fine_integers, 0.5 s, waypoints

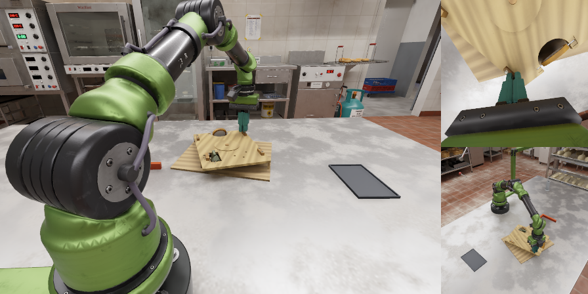R 531 -226 57, 0 -1 -100, 39 92 -1, 5. Camera -174 -122 314, 90 -2 -43, -3 -100 -1
53137,-22621,5678,6295,30761,-108,494

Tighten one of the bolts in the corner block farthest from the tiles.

53174,-22569,5774,5977,30843,-95,1994
